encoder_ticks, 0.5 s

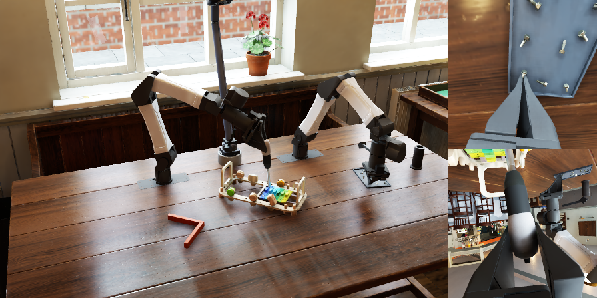R joints 59 -16 125 8 95 -2, 281 29 185, 54 71 -46, -82 57 -7, 34. L joints -18 26 97 57 90 -37, 373 432 15, 0 0 -100, 32 95 0, 2. Camera 1708 -642 952, -84 30 -44, 34 94 -1
2716,1870,3466,2143,3132,2024,34,1839,2343,3153,2697,3070,1627,2

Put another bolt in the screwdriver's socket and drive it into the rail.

2701,1906,3415,2188,3114,2031,24,1839,2343,3153,2697,3070,1627,0
